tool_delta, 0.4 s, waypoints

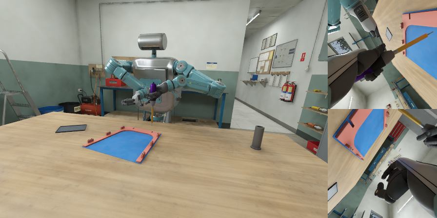R -257 195 893, -92 19 -35, 36 0 -93, 5, tips 17 32 106, 18 62 108, 6 43 74. L -75 136 754, -39 36 -85, 90 -4 -44, 0, tips 65 -95 79, 21 -32 77, 5 -28 63. Base. Camera 353, 1 24 97, 100 -4 0

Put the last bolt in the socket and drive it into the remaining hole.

R500500500500500500501t500500500i500500500m500500500 L503505500499501499500t499500501i501500493m499495495 B500500500
